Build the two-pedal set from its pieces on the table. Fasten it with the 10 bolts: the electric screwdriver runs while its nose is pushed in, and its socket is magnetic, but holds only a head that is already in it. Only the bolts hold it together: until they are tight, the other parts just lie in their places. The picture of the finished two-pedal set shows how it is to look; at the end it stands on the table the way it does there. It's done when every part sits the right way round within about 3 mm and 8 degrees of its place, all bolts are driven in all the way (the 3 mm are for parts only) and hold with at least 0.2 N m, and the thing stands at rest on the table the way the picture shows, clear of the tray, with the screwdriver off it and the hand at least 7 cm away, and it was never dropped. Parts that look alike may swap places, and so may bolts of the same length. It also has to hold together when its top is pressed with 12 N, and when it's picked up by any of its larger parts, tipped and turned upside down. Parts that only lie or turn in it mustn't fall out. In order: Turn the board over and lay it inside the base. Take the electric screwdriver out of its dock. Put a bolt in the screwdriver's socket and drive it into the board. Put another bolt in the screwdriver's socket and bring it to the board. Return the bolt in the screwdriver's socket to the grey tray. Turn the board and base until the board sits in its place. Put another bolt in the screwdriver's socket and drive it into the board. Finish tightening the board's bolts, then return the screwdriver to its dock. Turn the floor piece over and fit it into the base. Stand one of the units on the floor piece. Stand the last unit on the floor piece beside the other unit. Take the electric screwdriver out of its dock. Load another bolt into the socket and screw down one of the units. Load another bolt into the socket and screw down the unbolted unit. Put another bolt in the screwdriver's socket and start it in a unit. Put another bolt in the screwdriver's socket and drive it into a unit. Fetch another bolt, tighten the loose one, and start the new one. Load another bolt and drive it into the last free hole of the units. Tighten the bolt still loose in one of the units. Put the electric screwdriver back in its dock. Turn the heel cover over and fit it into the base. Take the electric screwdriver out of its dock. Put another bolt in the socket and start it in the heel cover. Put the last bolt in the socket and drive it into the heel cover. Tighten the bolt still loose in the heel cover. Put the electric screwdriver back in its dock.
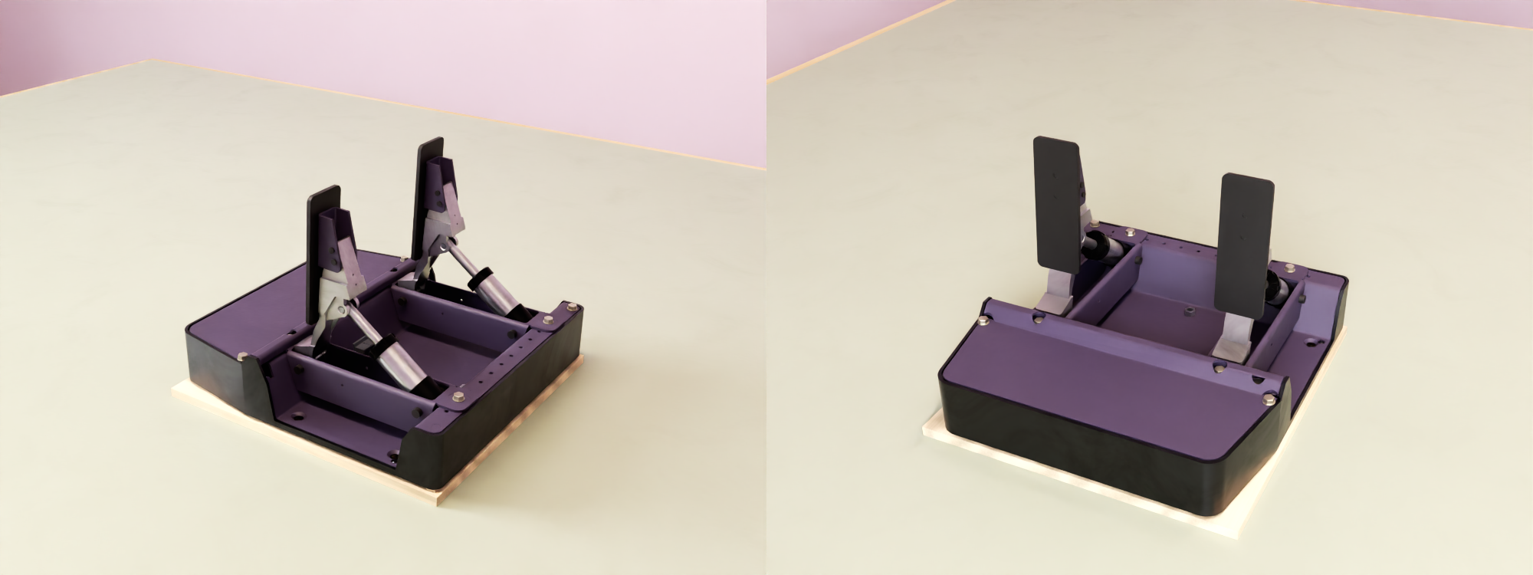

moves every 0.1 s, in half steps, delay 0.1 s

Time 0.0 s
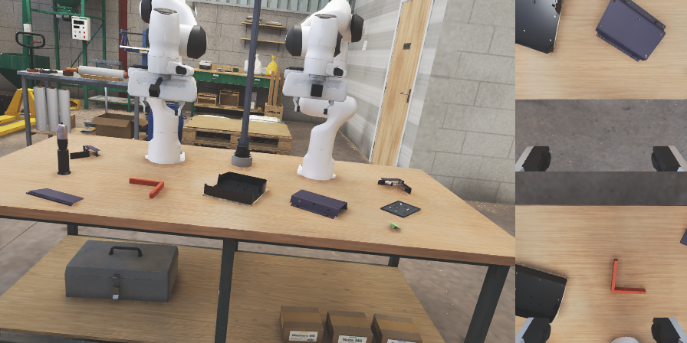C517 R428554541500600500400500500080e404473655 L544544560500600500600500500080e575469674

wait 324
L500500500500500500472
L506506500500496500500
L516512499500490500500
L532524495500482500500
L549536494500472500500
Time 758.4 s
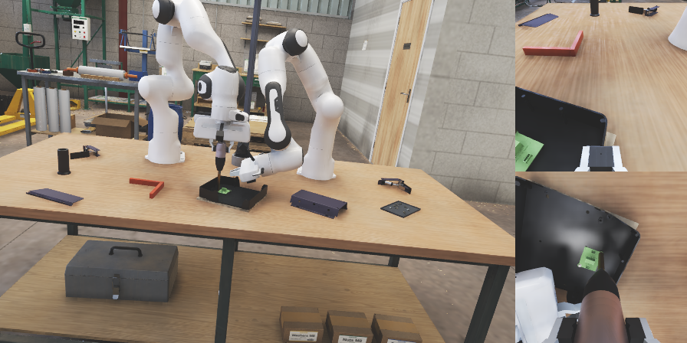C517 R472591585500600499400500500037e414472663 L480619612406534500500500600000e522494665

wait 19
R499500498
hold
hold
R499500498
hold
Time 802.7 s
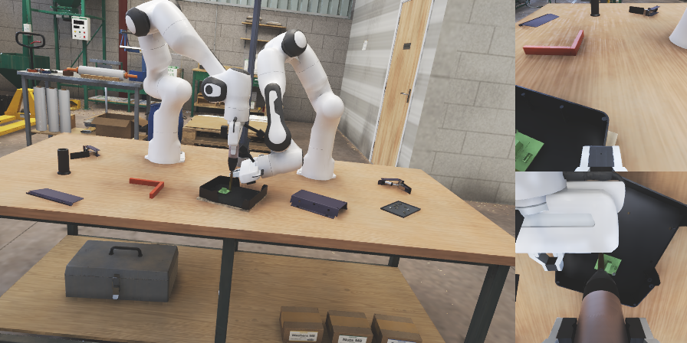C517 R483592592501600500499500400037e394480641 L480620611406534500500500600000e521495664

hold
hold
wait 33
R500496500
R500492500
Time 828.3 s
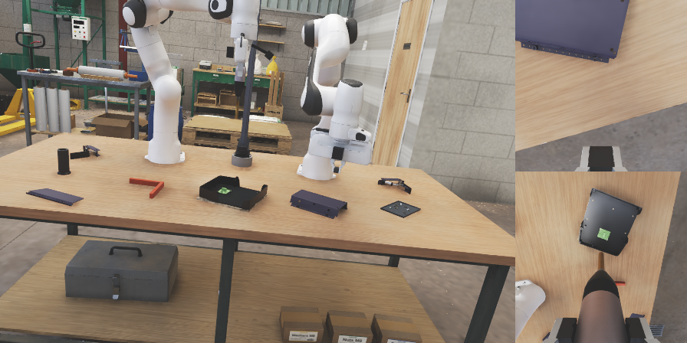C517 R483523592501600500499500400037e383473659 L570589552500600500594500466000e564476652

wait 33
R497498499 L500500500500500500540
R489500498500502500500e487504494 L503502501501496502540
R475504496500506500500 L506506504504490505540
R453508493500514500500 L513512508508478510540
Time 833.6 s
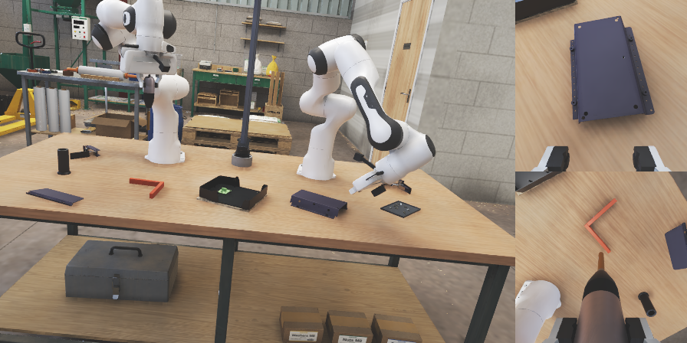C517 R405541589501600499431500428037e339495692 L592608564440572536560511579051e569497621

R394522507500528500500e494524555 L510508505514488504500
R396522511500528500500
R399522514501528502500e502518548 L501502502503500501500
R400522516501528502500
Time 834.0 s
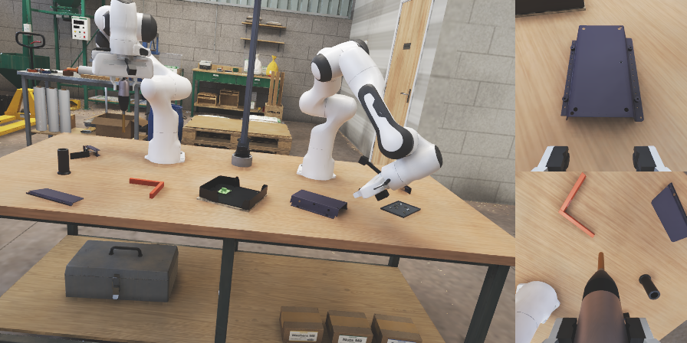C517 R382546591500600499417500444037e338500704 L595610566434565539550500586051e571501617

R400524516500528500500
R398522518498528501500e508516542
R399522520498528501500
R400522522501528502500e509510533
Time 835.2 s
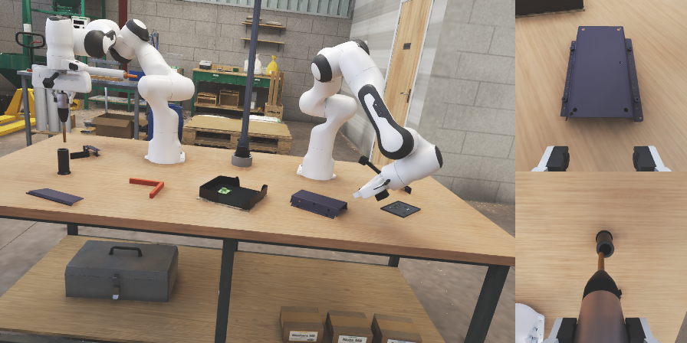C517 R320566604500600499400500499037e342506722 L595610566434564539551500586051e571501617

R498574501e486516496
R502574499
R501568497
R502554499
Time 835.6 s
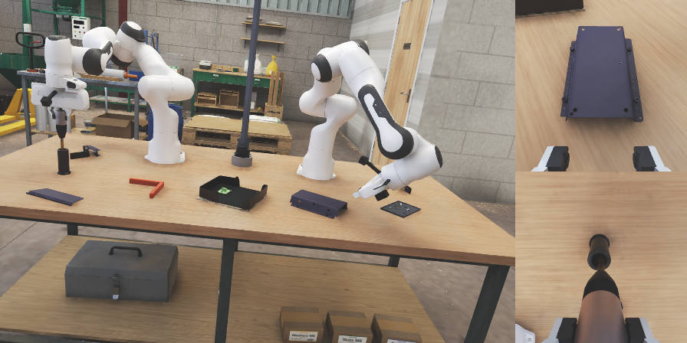C517 R318583605499600499400499501037e339510722 L595610566434564539551500586051e571501617

R504540499
R503524497e490512495
R501516497
R499510498
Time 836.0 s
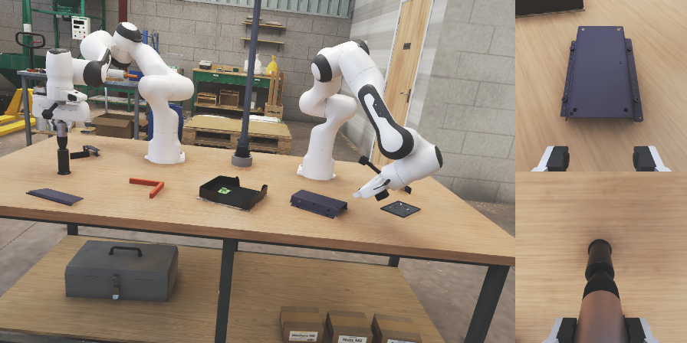C517 R319592604499600499400499501037e337511720 L595610566434564539551500586051e571501617

R501504497
hold
R500500500500500500523
hold
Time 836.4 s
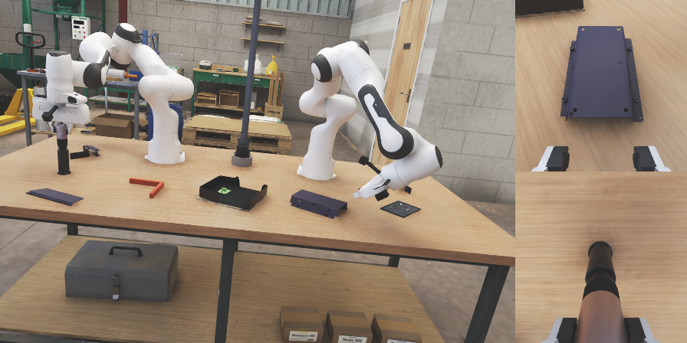C517 R319594604499600499400499501037e336512719 L595610566434564539551500586051e571501617

hold
R500500500
hold
hold
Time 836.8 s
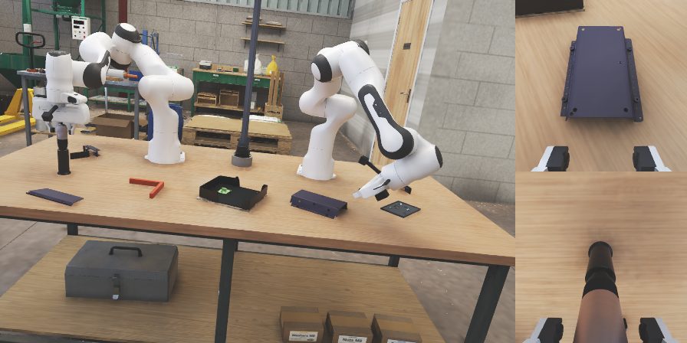C517 R319594604499600499400500501060e336512719 L595610566434564539551500586051e571501617

R500500500
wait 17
R500498500
R500492500
R500484500
R500472500
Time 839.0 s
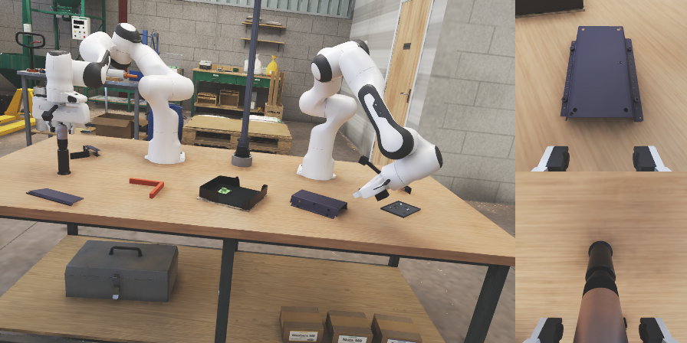C517 R319593604499600499400499501060e337512720 L595610566434564539551500586051e571501617

R500460500
R500454500 L500498500
R500454500e508494506
R500464500
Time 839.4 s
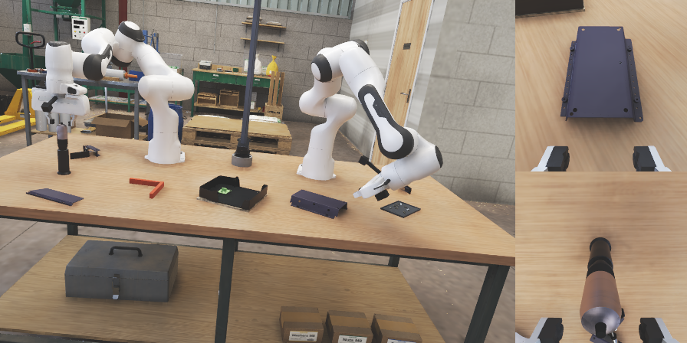C517 R319584604499600499400499501060e339510721 L595610566434564539551500586051e571501617

R500478500
R500490500
hold
hold
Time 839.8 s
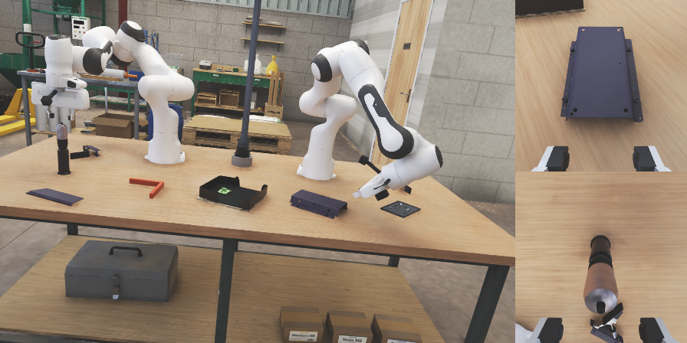C517 R319580604499600499400499501060e340509721 L595610566434564539551500586051e571501617

hold
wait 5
Re518466490
Re544426474
Re558408461
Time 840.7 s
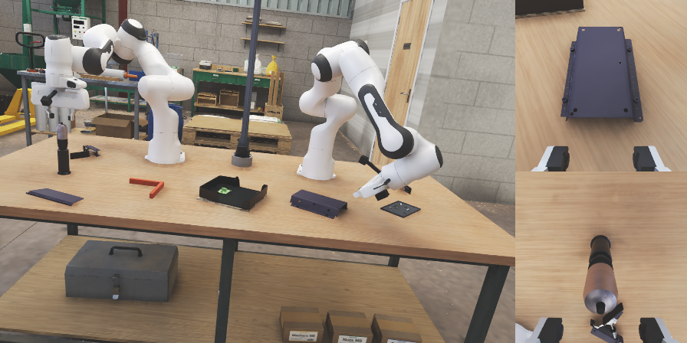C517 R319580604499600499400499501060e341506721 L595610566434564539551500586051e571501617

Re565412454
Re568420451
Re570428446
Re569436444
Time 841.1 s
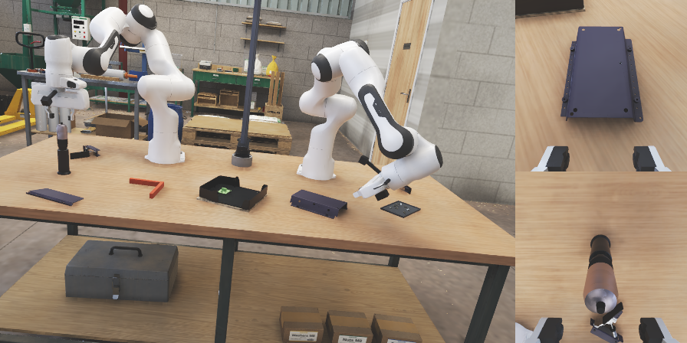C517 R319580604500600499400500501060e354488711 L595610566434564539551500586051e571501617

Re567446443
Re563456444
Re559464445
Re556472449
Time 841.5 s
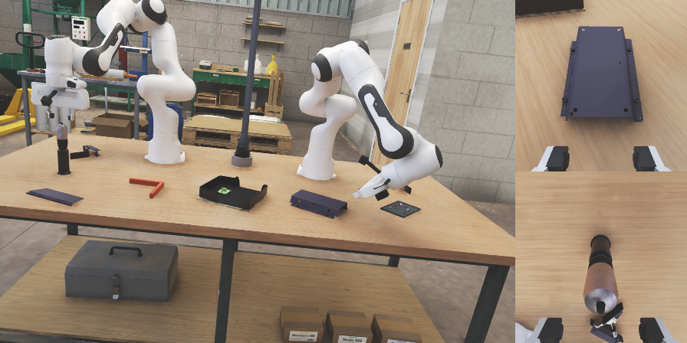C517 R319580604500600499400500501060e369476699 L595610566434564539551500586051e571501617

Re549478453
Re542484458
Re538488463
hold
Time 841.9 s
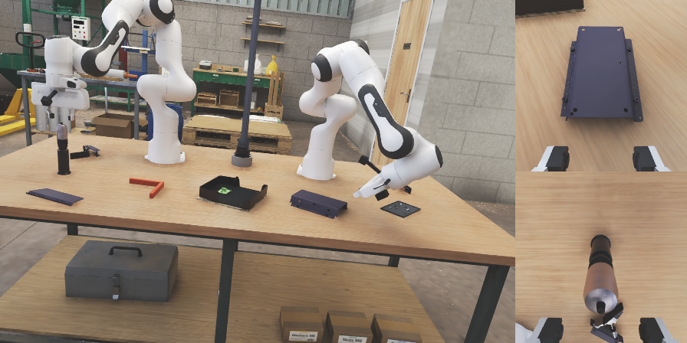C517 R319580604500600499400500501060e379471689 L595610566434564539551500586051e571501617

hold
hold
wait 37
L500502500
L498510501
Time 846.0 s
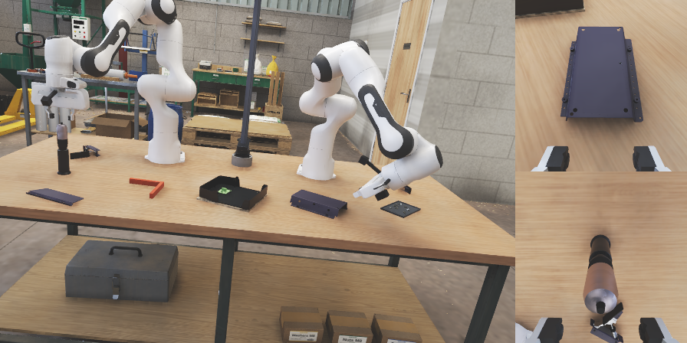C517 R319580604499600499400499501060e382470687 L595610566434564539551500586051e571501617

L497520503
L494532506
L488542508
L481550511e485524486
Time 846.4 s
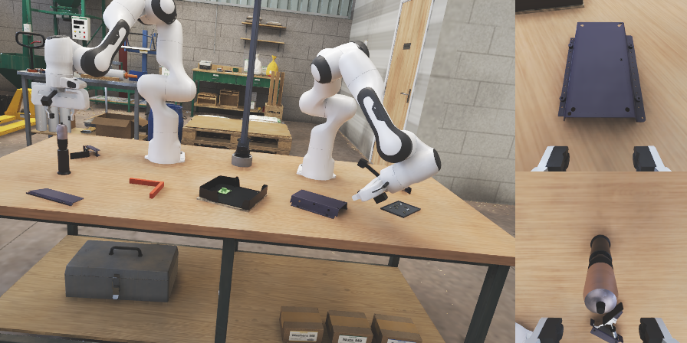C517 R319580604500600499400500501060e382470687 L595614567434564539551500586051e571503616

L476552510
L475548513
L477540512
L479530512
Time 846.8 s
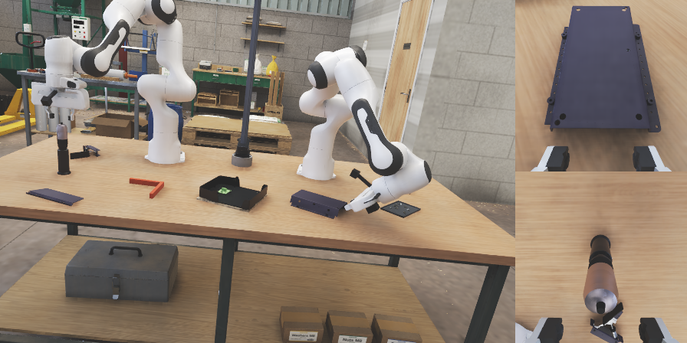C517 R319580604499600499400499501060e382470686 L590625569434564539551500586051e569508613

L484520510
L488514508
L491508505
L495506504
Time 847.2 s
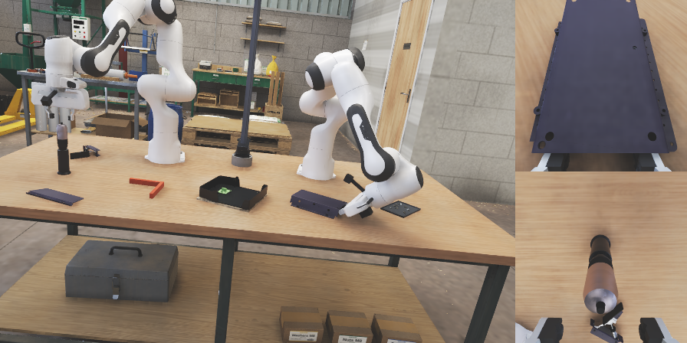C517 R319580604499600499400500501060e382470687 L586630571434564539551500586051e567509613

L496504501
L498502501
L496502501
hold
hold
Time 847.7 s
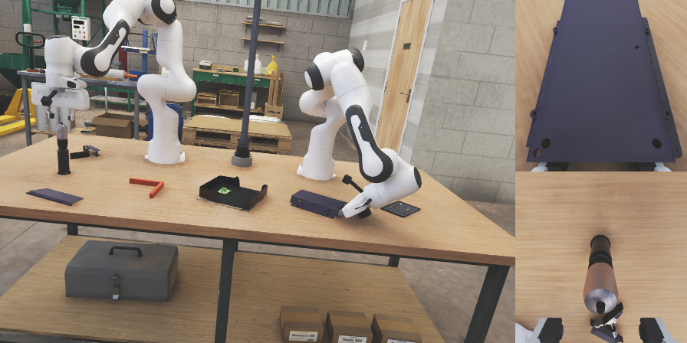C517 R319580604499600499400500501060e382470687 L585631571434564539551500586051e566509613

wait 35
L498502501500500500530
hold
hold
hold
hold
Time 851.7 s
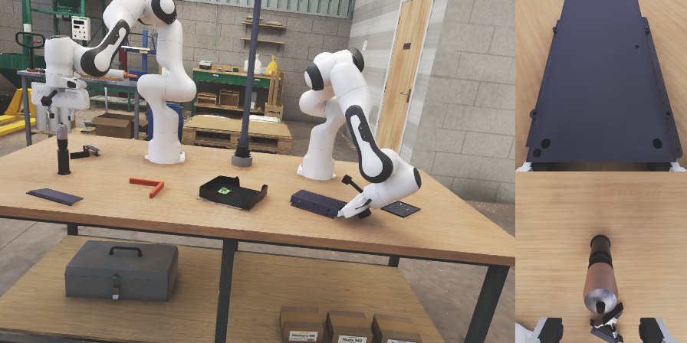C517 R319580604499600499400500501060e382470687 L585631571434564539551500586071e566509612

hold
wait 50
L499500503
L499498503499500498500
L498492501496500495500
